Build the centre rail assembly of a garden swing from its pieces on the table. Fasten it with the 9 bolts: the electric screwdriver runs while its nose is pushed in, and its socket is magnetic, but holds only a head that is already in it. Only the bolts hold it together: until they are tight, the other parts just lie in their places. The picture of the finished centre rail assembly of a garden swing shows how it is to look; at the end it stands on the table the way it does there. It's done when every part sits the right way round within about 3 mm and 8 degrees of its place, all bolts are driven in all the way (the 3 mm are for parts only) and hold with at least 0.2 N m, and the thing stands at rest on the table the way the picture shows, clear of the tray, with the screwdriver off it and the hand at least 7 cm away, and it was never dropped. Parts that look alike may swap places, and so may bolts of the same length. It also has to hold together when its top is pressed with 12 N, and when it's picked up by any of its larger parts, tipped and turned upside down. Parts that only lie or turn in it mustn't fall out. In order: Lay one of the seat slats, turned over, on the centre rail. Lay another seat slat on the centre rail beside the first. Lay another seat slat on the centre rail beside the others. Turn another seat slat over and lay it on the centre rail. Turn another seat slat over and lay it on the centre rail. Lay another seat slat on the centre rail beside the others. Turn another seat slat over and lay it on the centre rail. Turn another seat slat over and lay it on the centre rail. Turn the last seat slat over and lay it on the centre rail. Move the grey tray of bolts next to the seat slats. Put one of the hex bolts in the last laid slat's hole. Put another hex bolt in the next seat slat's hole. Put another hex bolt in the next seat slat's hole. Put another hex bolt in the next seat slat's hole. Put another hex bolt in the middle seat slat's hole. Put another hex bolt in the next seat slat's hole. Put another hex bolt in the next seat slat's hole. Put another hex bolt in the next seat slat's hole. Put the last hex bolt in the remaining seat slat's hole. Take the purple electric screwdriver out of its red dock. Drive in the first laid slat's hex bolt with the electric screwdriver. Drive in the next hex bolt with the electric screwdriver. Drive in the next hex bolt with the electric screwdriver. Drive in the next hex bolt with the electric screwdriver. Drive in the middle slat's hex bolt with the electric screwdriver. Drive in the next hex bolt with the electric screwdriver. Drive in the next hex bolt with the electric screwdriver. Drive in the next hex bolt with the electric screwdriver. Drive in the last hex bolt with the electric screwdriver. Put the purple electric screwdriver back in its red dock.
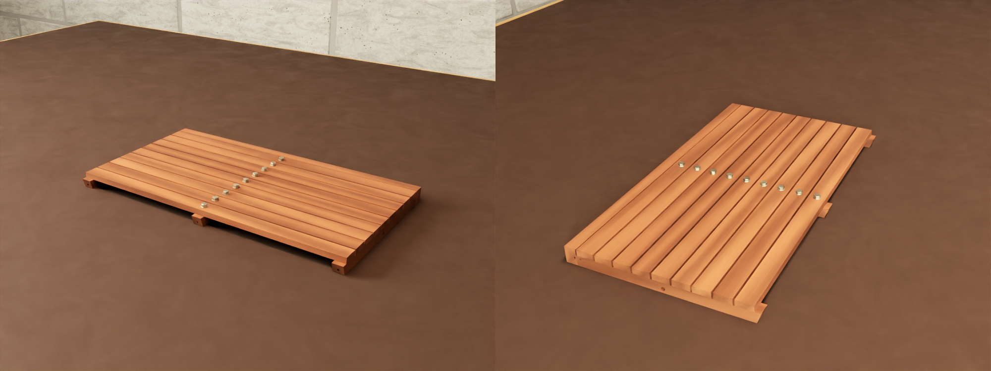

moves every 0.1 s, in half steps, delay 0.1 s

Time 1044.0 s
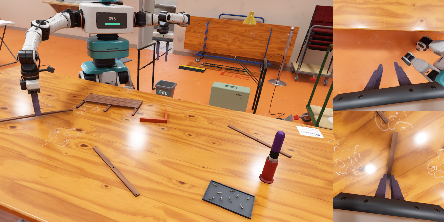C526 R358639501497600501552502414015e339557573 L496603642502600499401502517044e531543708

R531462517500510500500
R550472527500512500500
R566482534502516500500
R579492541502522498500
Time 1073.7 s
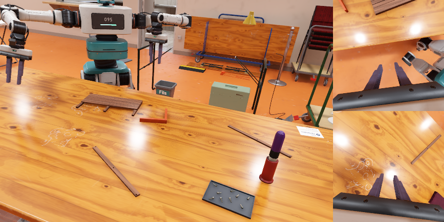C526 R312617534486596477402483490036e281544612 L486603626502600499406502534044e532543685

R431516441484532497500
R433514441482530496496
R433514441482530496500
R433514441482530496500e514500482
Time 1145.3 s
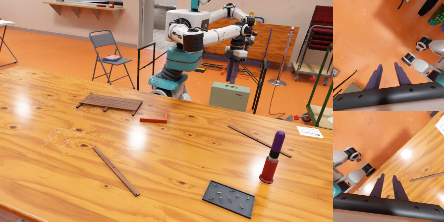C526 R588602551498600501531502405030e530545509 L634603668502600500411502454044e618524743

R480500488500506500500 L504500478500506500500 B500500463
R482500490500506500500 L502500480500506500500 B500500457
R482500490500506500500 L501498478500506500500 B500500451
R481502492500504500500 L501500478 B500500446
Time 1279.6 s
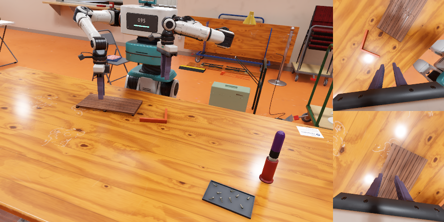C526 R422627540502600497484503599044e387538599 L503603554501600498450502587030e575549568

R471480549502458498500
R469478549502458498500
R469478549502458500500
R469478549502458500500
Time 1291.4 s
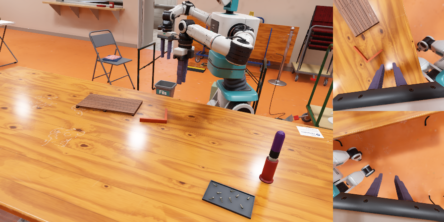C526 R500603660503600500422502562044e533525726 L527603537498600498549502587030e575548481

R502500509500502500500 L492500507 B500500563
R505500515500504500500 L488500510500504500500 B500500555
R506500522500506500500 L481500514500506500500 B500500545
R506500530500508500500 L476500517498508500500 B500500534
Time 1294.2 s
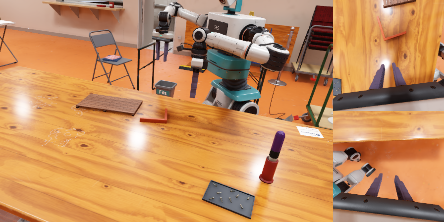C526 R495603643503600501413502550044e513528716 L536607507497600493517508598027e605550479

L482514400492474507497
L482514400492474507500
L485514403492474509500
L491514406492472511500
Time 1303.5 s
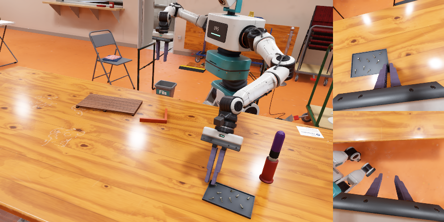C526 R495603643503600501413502550044e514529716 L544642406481588456410502543003e615559479

hold
hold
hold
hold
hold
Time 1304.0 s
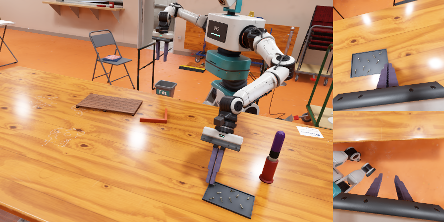C526 R495603643503600501413502550044e514529716 L544642406481588456410502543003e615559479

hold
hold
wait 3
L500500502
L499500506
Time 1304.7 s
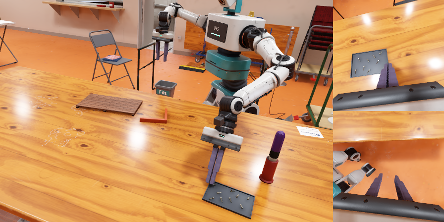C526 R495603643503600501413502550044e514529716 L544642406481588456410502543003e615559479

L495500513
L492500521502500500500
L488500528
L483500533
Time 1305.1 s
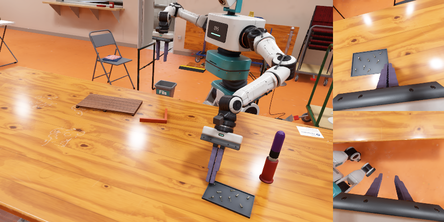C526 R495603643503600501413502550044e513529716 L544642407482587455410504542003e616559479

L480500537
L476500538
L474498537
L476498538
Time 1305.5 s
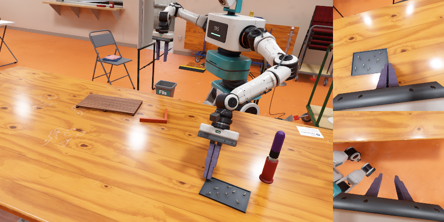C526 R495603643503600501413502550044e514529716 L542643412483588455410504543003e617558479

L476498538
L476498538
L478500536
L478500538
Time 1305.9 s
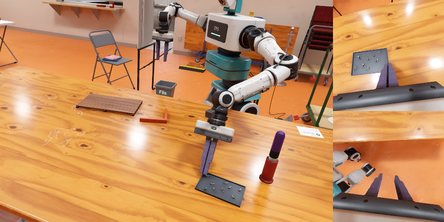C526 R495603643503600501413502550044e514529716 L540643418482588455410504543003e618558479

L475500540
L475500542
L477500542
L477500542
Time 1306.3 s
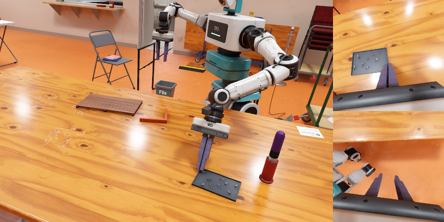C526 R495603643503600501413502550044e514529716 L538643423483588455410504542003e618558479

L477500542
L477498542
L477498540
L478500538
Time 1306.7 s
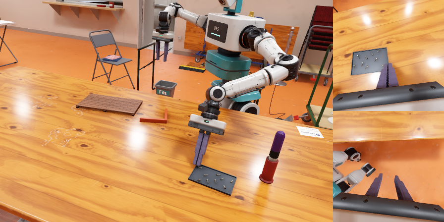C526 R495603643503600501413502550044e514529716 L535643429483587455409504542003e618558479

L477500540
L477500540
L477500540
L477500542
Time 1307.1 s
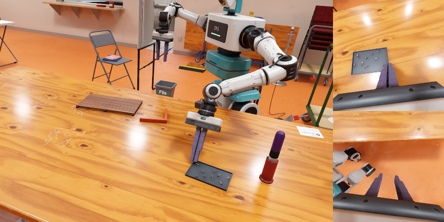C526 R495603643503600501413502550044e514529716 L533643435483588455410504542003e617559479

L477500542
L479500541
L477500542
L477500542
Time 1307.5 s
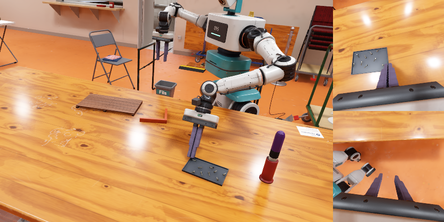C526 R495603643503600501413502550044e514529716 L530643440483587455409504542003e616559479

L480500539
L481500535
L484500529
L487500524
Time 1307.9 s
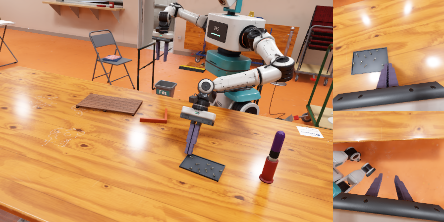C526 R495603643503600501413502550044e514529716 L528642445483588455409504542003e614560479

hold
L491500514504500503514
L492500511502500502508
hold
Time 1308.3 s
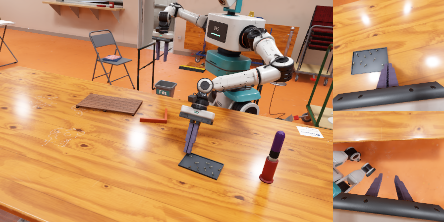C526 R495603643503600501413502550044e514529716 L528642446483588455409503542003e614560479

hold
hold
L499486504e500488498
L497468504
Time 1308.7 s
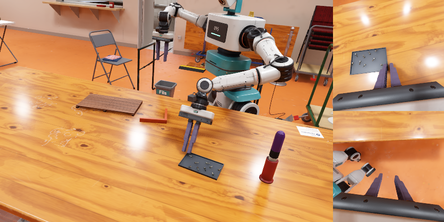C526 R495603643503600501413502550044e514529716 L527642447482588456410503543011e614560479

L496466501
hold
hold
hold
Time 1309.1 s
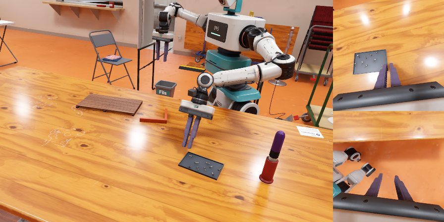C526 R495603643503600501413502550044e514529716 L527637447481588456410502543011e614558479

hold
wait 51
L502498498500504498506
L505498495502512492500
L508498491502520488514
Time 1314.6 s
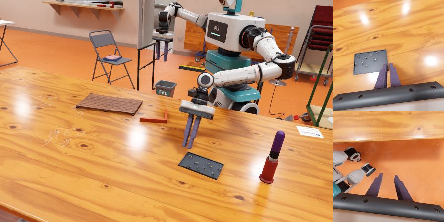C526 R495603643503600501413502550044e514529716 L527637447482588457411503545011e615558479

L508496489503526486500
L509494488503530484515
L509496488504532482500
L511496486504532482508
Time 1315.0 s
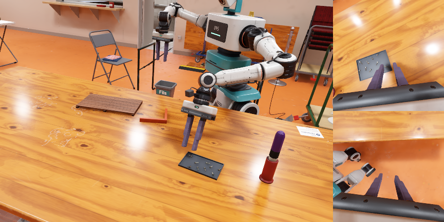C526 R495603643503600501413502550044e514529716 L529636445484591463423512563034e615557479

L509494488504532482500
L509494488503534484509
L511494488505534485500
L511494486505534485509
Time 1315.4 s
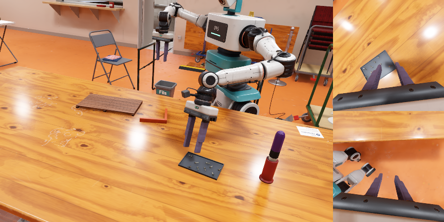C526 R495603643503600501413502550044e514529716 L532635442487594469443518580051e614556479

L509494488505534487500
L511494488505534487509
L511494488505534487500
L510496490506534489509
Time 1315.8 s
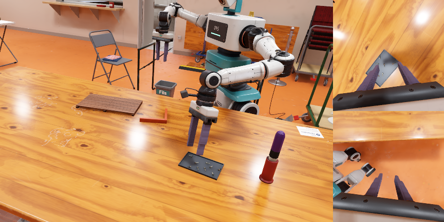C526 R495603643503600501413502550044e514529716 L535634439490597476469520593069e612556479

L508496489506534489500
L511494486506534489509
L511494486506536489500
L511496488508536491509
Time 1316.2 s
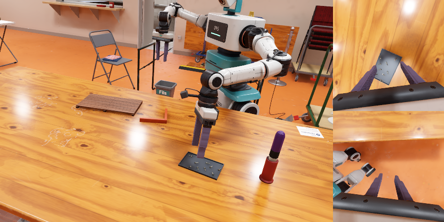C526 R495603643503600501413502550044e514529716 L537633437493598484496516599087e609556479

L510494490508534491500
L511494488508534491509
L509494488508536491500
L509492488508534493507
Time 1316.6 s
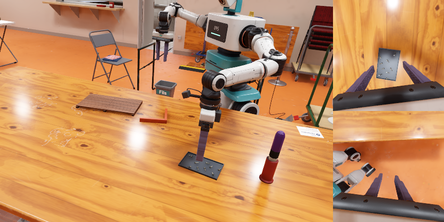C526 R495603643503600501413502550044e514529716 L540631434496600492524509597105e604556479

L508492489507530495500
L506496491505522497500
L503498495503514496500
L502498498502508498500
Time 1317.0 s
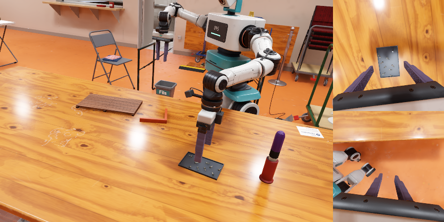C526 R495603643503600501413502550044e514529716 L542630432498600498543503590112e599556480

L502500498500504500500
L502500498500500500505
hold
hold
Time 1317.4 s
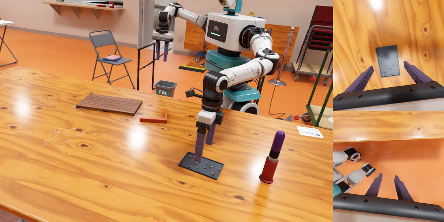C526 R495603643503600501413502550044e514529716 L542630432498600498545502589112e598555480

hold
L500500500498500500497
hold
L500500500500500500500
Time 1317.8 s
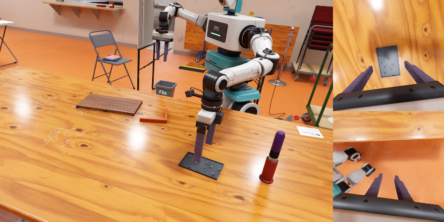C526 R495603643503600501413502550044e514529716 L542630432498600498545503589117e598555480

hold
hold
L500500500
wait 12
L500504500
L500526500
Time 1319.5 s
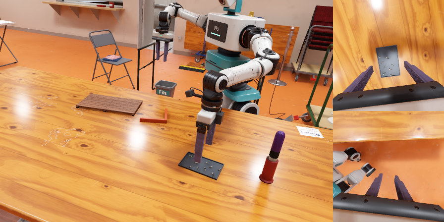C526 R495603643503600501413502550044e514529716 L542630432498600498545503589114e598555480

L502548500500498500500
L502554500
L500550500
L500536502
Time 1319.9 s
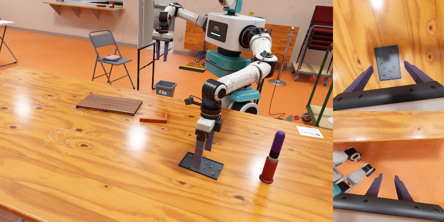C526 R495603643503600501413502550044e514529716 L542638432498600498544502590114e597559481

L500522502
L500514500
L500508500
L500506500
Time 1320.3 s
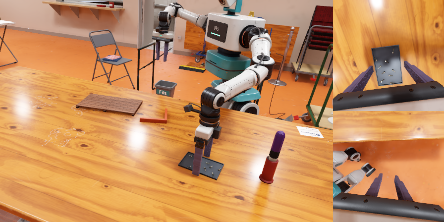C526 R495603643503600501413502550044e514529716 L542644432498600498544503590114e596561482

L500504500
hold
hold
L500504500
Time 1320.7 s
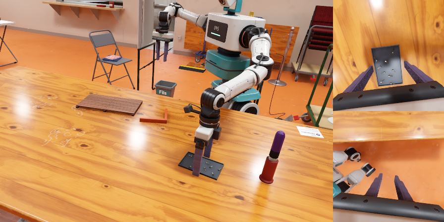C526 R495603643503600501413502550044e514529716 L542645432499600498544502590114e595561482

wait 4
L500502500
L500500500500500500460
L500500500500500500460
L498500498500500500460
hold
L500500500
L502500502500500500460
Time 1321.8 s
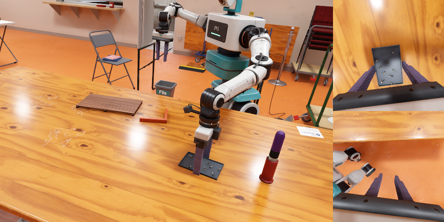C526 R495603643503600501413502550044e514529716 L542645432499600498545502589096e594561482

L502500502500498500490
L502500502500498500490
L502500502500500500490
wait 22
L502498502
L502488502
